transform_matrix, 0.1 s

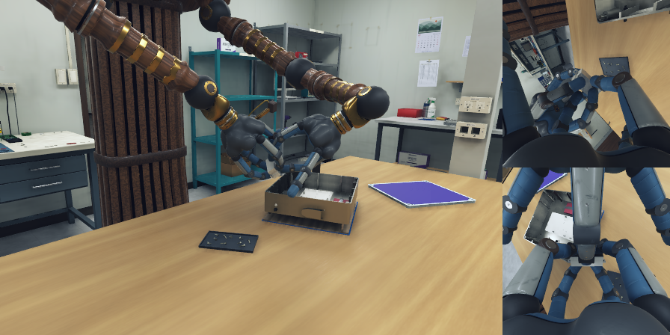R 622 -6 968, 24 66 -71, 1 -73 -68, 29, tips 0 -25 178, 24 -1 178, -1 24 178, -25 1 178. L 639 5 979, -69 -41 -60, 23 65 -72, 28, tips 0 24 179, 146 0 157, 0 -24 179, -146 0 157. Base. Camera 1220 -706 1198, -67 70 -25, 72 70 1
right matrix: 0.971 0.009 0.238 0.622 -0.156 -0.731 0.664 -0.006 0.180 -0.682 -0.709 0.968; gripper: 0.029; thumb: 0.000 -0.025 0.178; index: 0.024 -0.001 0.178; middle: -0.001 0.024 0.178; ring: -0.025 0.001 0.178
left matrix: -0.688 0.233 -0.687 0.639 0.635 0.652 -0.415 0.005 0.351 -0.722 -0.597 0.979; gripper: 0.028; thumb: 0.000 0.024 0.179; index: 0.146 0.000 0.157; middle: 0.000 -0.024 0.179; ring: -0.146 0.000 0.157
base: 0.000 0.000 0.000

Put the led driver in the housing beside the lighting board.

right matrix: 0.971 0.009 0.239 0.622 -0.156 -0.731 0.665 -0.006 0.181 -0.683 -0.708 0.968; gripper: 0.014; thumb: -0.001 -0.015 0.173; index: 0.013 0.006 0.172; middle: 0.007 0.014 0.173; ring: -0.012 -0.008 0.171
left matrix: -0.688 0.233 -0.687 0.638 0.635 0.651 -0.415 0.004 0.350 -0.722 -0.596 0.978; gripper: 0.025; thumb: 0.000 0.023 0.179; index: 0.146 0.000 0.158; middle: 0.001 -0.020 0.179
